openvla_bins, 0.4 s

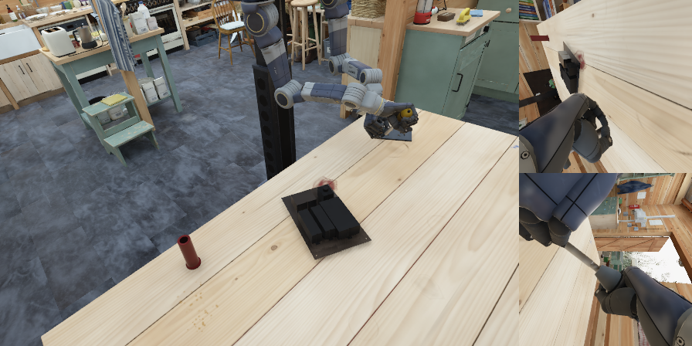R 518 -134 1054, 50 85 -13, 86 -48 19, 0, tips 36 65 102, 20 36 71, 5 34 71, -9 30 66, -22 29 64. L 495 -145 1217, 69 73 -3, 73 -68 9, 0, tips 18 -40 106, 19 -52 108, 7 -45 63, -10 -43 56, -22 -41 51. Base. Camera 1562, -12 -77 -62

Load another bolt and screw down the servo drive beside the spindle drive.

124 130 127 128 132 145 0 128 128 128 128 128 128 129 129 128 128 128 128 128 128 128 128 128 127 126 124 111 0 128 128 128 128 128 128 128 128 128 128 128 128 128 128 128 128 128 128
